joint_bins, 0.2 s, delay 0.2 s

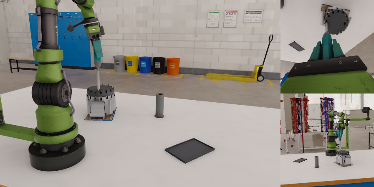R joints -10 -1 3 99 -39 93 38, 350 40 299, 12 -17 -98, 78 63 -2, 36. Camera -504 -452 383, 91 31 -26, 33 -94 1

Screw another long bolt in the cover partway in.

133 139 124 113 127 131 117 1
